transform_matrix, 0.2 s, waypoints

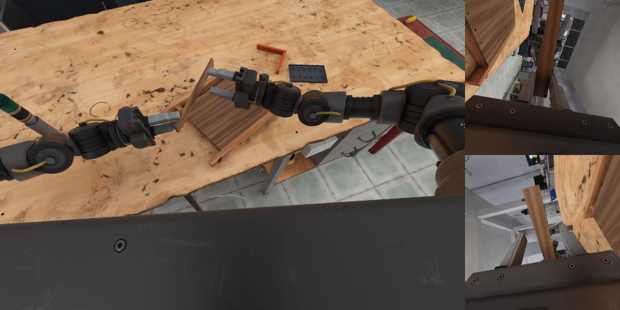R 554 23 171, 38 93 1, 0 1 -100, 60. L 425 121 172, 22 -97 0, 0 0 100, 26. Base. Camera 112 -4 596, 44 -3 -90, -6 -100 0
right matrix: 0.926 -0.001 0.376 0.554 -0.376 0.008 0.926 0.023 -0.004 -1.000 0.007 0.171; gripper: 0.060
left matrix: 0.975 -0.001 0.224 0.425 0.224 0.000 -0.975 0.121 0.001 1.000 0.001 0.172; gripper: 0.026
base: 0.000 0.000 0.000

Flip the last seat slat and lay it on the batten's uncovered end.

right matrix: 0.926 -0.001 0.377 0.552 -0.377 0.007 0.926 -0.002 -0.003 -1.000 0.006 0.171
left matrix: 0.977 -0.003 0.214 0.429 0.214 0.005 -0.977 0.105 0.002 1.000 0.006 0.172; gripper: 0.015
base: 0.000 0.000 0.281
